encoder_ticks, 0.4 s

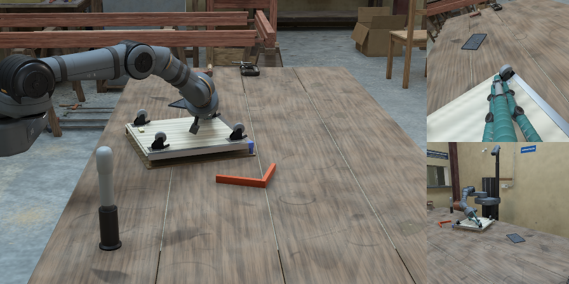R joints 42 -82 82 45 74 45 -154, 581 467 61, 7 86 -50, 89 18 43, 13. Torso joints 694. Base. Camera 574 -1503 649, 2 94 -33, 100 -2 -1
2523,1120,2977,2559,2893,2557,298,13,694,0,0,2048

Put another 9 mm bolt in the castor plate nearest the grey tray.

2538,1104,2972,2566,2895,2556,296,13,694,0,0,2048
